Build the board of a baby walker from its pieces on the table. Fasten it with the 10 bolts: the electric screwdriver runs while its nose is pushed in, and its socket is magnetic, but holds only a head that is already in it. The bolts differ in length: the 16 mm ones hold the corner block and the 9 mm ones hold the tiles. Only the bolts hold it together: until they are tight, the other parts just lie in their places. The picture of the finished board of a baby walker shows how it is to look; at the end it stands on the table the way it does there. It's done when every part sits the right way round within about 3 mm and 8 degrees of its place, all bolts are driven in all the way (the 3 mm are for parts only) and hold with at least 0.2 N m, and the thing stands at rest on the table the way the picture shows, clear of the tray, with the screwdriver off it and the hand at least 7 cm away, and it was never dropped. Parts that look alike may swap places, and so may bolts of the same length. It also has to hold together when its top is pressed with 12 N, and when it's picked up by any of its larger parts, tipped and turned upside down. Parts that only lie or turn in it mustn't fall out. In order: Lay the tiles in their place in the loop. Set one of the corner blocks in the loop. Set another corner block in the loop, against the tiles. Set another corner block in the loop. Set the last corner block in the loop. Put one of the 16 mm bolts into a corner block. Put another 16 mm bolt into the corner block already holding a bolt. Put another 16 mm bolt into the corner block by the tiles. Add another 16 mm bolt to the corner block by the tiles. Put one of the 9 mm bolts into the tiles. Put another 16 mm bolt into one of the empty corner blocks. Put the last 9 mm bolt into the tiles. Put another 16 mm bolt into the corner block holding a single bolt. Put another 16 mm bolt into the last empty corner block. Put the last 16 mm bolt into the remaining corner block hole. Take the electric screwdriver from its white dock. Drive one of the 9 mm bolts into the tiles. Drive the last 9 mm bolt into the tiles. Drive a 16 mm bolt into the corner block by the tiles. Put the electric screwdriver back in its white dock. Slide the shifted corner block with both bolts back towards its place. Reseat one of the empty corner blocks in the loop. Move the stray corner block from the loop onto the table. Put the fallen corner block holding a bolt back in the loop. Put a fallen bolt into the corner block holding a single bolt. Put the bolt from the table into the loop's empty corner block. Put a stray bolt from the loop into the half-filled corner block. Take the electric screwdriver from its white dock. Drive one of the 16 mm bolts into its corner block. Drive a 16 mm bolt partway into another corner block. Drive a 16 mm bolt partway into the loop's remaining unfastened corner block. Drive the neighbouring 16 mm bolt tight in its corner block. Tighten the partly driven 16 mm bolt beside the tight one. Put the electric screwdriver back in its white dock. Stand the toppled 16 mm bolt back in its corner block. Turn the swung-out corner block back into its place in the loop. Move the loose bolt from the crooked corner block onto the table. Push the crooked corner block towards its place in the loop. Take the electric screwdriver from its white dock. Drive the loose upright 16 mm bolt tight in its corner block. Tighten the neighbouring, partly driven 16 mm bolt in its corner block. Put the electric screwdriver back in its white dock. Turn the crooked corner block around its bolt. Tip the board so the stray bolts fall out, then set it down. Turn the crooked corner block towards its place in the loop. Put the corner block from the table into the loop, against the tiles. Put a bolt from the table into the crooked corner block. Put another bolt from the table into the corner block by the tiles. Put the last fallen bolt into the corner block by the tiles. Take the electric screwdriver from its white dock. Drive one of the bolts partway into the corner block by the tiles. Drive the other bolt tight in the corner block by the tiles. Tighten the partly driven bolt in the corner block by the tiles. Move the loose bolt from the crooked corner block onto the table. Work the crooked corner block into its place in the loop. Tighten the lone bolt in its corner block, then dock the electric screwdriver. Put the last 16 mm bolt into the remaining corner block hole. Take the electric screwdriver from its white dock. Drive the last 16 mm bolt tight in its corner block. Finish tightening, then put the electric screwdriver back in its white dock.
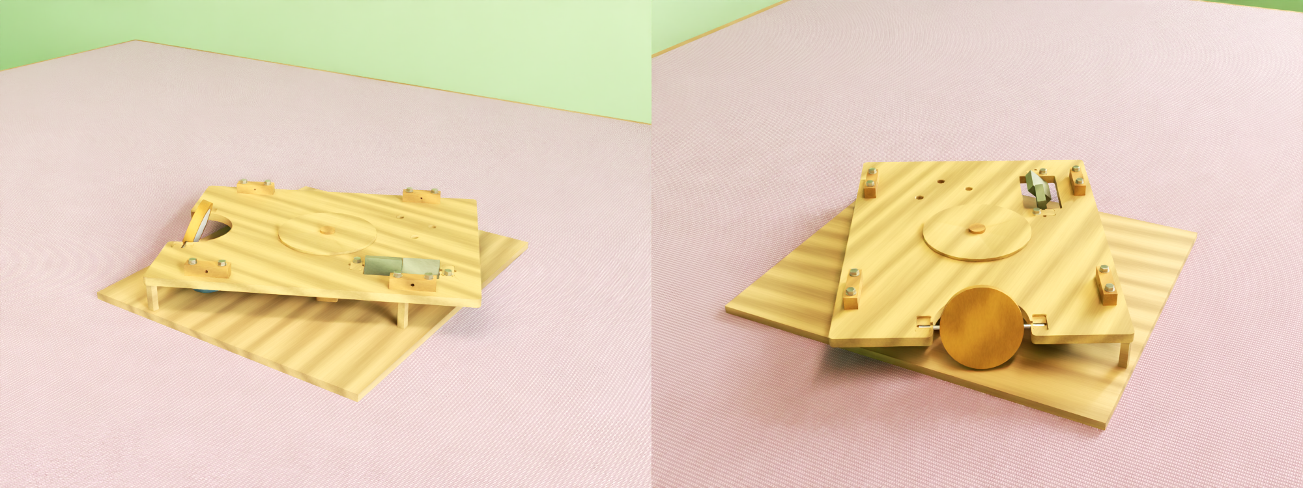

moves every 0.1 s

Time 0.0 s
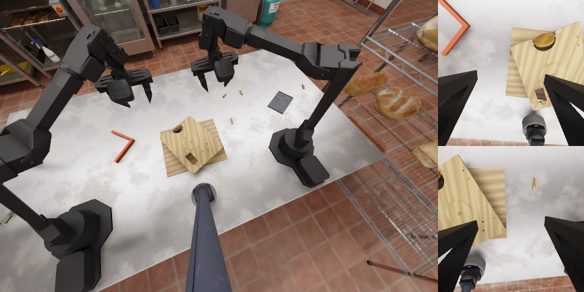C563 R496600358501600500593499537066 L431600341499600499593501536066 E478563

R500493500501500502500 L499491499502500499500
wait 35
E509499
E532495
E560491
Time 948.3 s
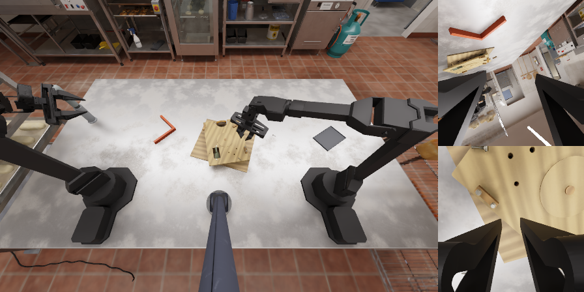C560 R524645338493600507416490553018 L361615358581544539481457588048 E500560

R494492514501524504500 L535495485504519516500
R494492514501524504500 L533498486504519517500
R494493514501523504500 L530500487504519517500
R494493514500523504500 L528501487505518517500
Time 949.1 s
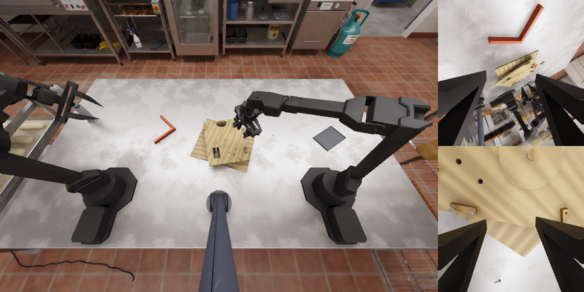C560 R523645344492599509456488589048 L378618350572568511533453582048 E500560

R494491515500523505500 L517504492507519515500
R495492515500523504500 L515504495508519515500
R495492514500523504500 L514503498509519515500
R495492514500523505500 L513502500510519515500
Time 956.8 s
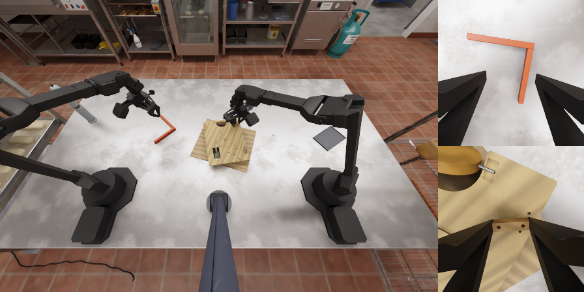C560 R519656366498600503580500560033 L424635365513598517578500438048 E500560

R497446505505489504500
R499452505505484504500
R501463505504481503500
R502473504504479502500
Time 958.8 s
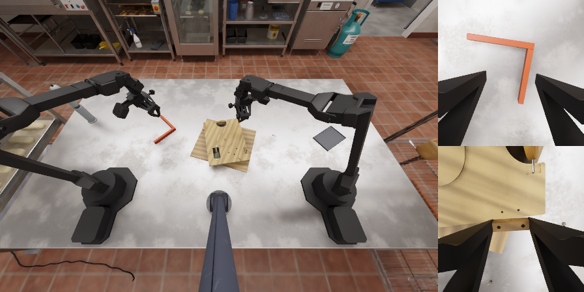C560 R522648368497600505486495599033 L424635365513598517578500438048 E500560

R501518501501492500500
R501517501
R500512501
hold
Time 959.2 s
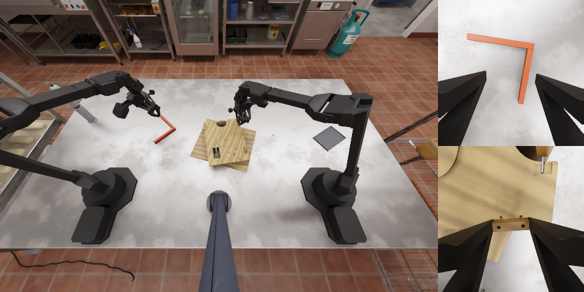C560 R522654368498600505481495598033 L424635365513598517578500438048 E500560

hold
hold
hold
hold
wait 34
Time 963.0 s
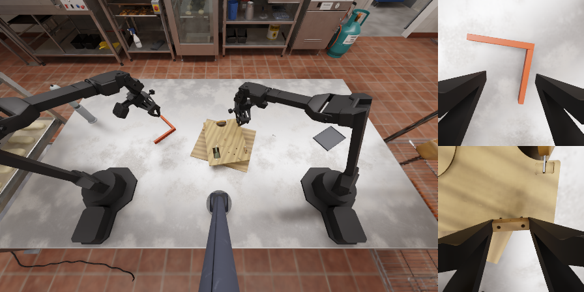C560 R522655367498600505481495598033 L424635365513598517578500438048 E500560

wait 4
R499497502
R499499502
R499501502
R499502502
R500502501
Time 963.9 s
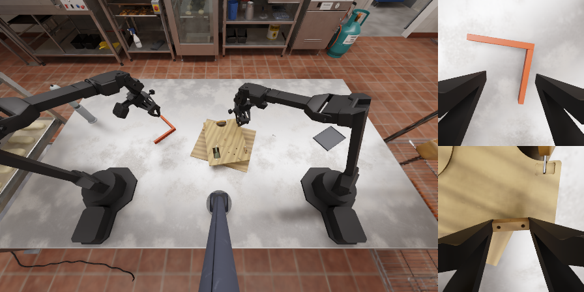C560 R522656368498600505481495598033 L424635365513598517578500438048 E500560

R500502501
R500501501 L502495503
R500500501
R500499501
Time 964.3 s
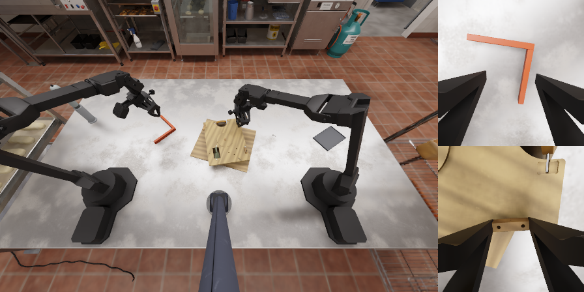C560 R522658367498600505481495598033 L424635365513598517578500438048 E500560

R500499501
hold
R499498502
R499498502
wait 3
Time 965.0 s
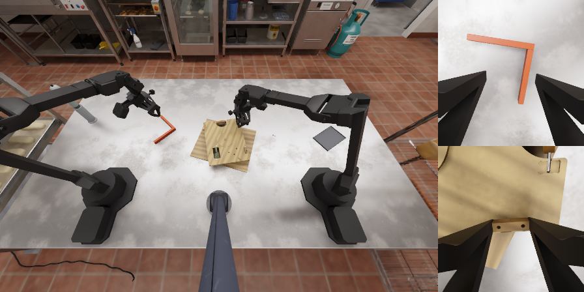C560 R522658367498600505480495598033 L424635365513598517578500438048 E500560

hold
hold
hold
hold
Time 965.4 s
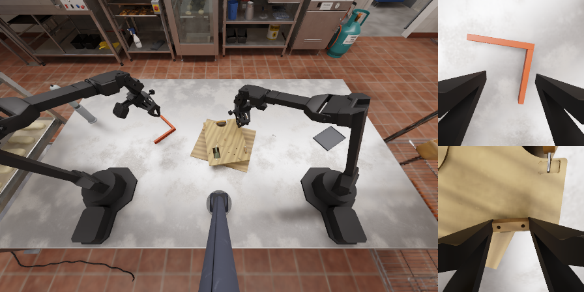C560 R522658367498600505480495598033 L424635365513598517578500438048 E500560

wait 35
R499496502
R497486503502500503500
R495477504503500504500
R494474505504500504500
R493473505
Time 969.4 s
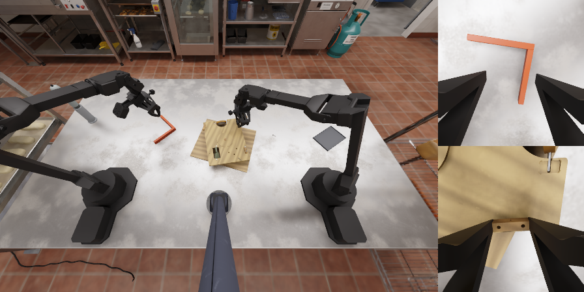C560 R522658367498600504480495598033 L424635365513598517578500438048 E500560

R494473506
R495477506
R497487503502500502500
R499496502501500501500
R499499501
R500500501
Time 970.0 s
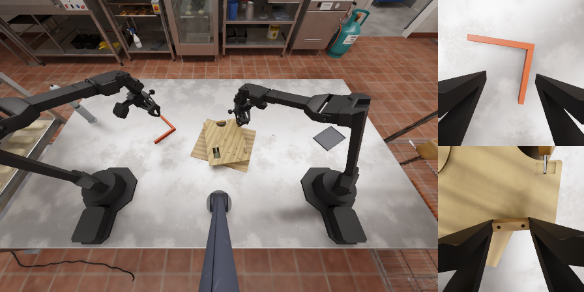C560 R522657368498600505481495598033 L424635365513598517578500438048 E500560

R500501501500500500500
hold
hold
R499497501
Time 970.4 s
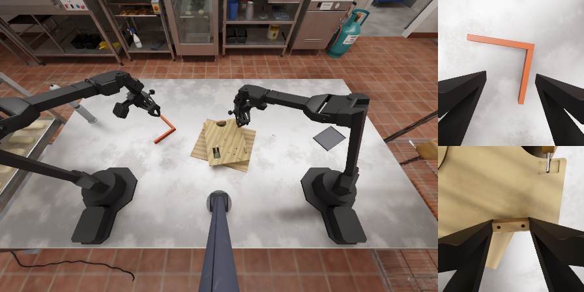C560 R522658368498600505480495598033 L425635365513598517578500438048 E500560

hold
R499498501
R499498501501500501500
R499498502
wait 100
R499496502501500501514 L502495503502501499500
R498491502501500502510 L503495504501503499500
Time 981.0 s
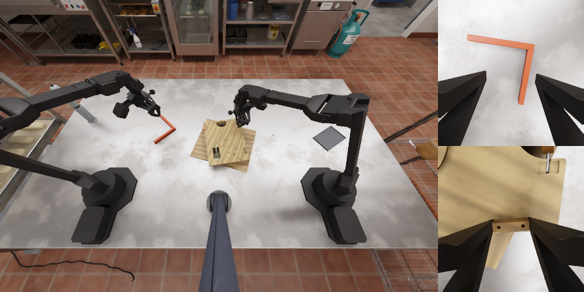C560 R522658368498600505480495598033 L425635365513598517578500438048 E500560

R497487502502500502500 L505497506499505498500
R497486502 L509499508497508497500
R497483502 L513500510495511496500
R495475503503500504500 L516502511493515494500
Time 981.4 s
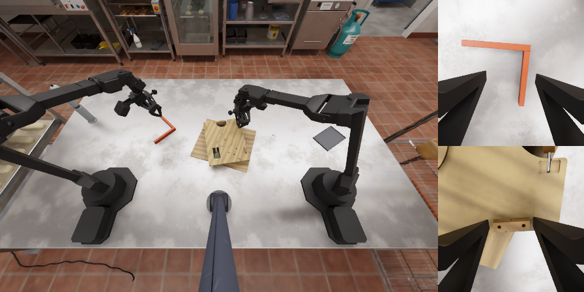C560 R523658367498600504480495598043 L426636366516598512573497431048 E500560

R495463504504500504500 L519502512492517493500
R495450505504501505500 L518503513492518491500
R500441505504504505500 L518502514493518490500
R509444506504510506500 L518502515494519489500
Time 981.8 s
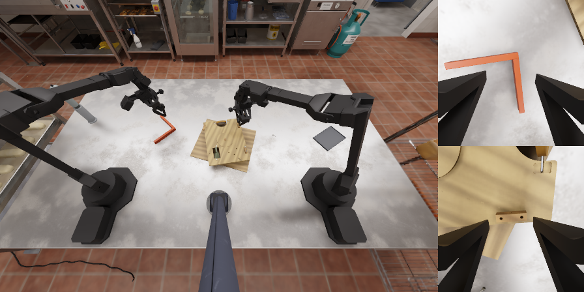C560 R523651367498600505481495598043 L432639369524597498556485418048 E500560

R518452507503517506500 L518501515495518488500
R524460509504521507500 L518500515496518487500
R527469508503522507500 L518499515497517485500
R527473507503522507500 L517499515497517485500
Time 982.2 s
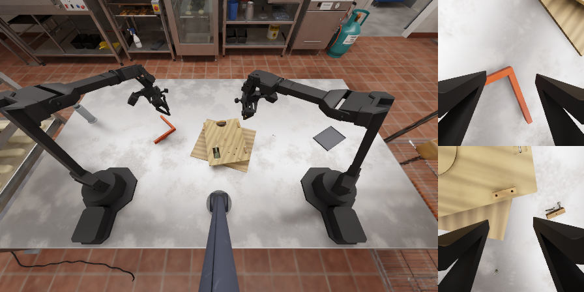C560 R529642369495600507502493600043 L437641373535593486534473410048 E500560

R526475506504522508500 L516498516498517484500
R526477505504522508500 L516498516499517483500
R525478504504522508500 L515498516500516483500
R525479503503522508500 L514498517501515482500
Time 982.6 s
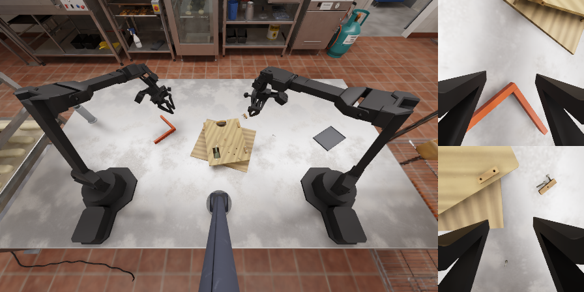C560 R538639371492599510527492596043 L441643377546585475510467406048 E500560

R526480502503522508500 L514497517502515482500
R526480500503522508500 L513497517503515481500
R527481499503522508500 L512496518504514481500
R526482499503522507500 L511496518504513480500
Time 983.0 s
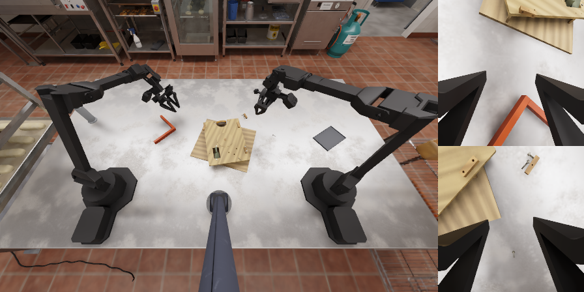C560 R546636371489599513551494586043 L445645381556576467486469406048 E500560

R525483499503521507500 L509495518505512480500
R523484500503519507500 L508495517506512479500
R519486499503516506500 L507494517507511479500
R515487499503512505500 L506495517507511479500
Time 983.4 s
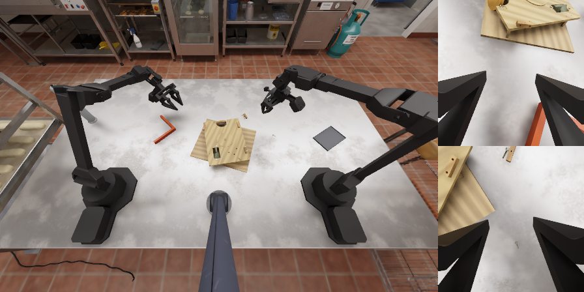C560 R554635371488598516569497572043 L448646386566565462467479408048 E500560

R509488499503508504500 L505496517508510479500
R505489500 L504501516508509480500
L503508515508508481500
L503516513507505486500
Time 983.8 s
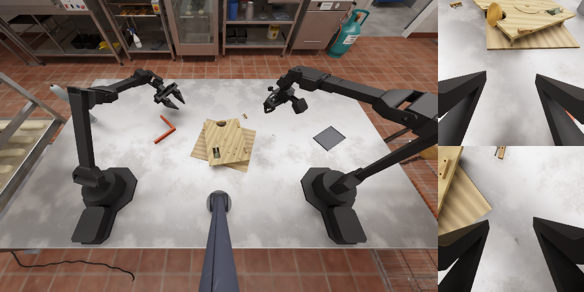C560 R556634370487598517574498568043 L449648390574553458454494412048 E500560

L503521510505503490500
L502520507
L501515505
L500506504
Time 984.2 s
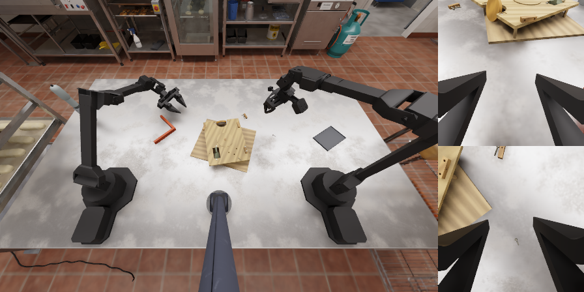C560 R556634370487598517574498568043 L449657391576548457451500413048 E500560

L500499504501499499500
hold
hold
hold
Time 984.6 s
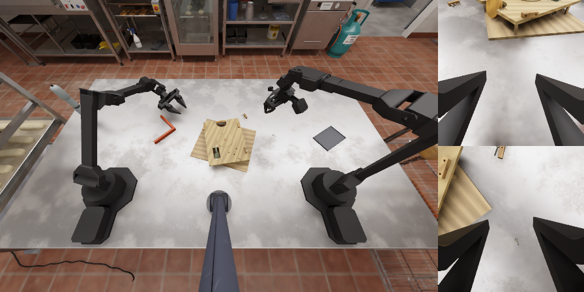C560 R556635370487598517574498568043 L449658391576548457451500413048 E500560

hold
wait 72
R498490503502499502500 L501485503503499498500
R495493506502497501500 L501473504504500498500
R492494509502493499500 L505461501504500501500
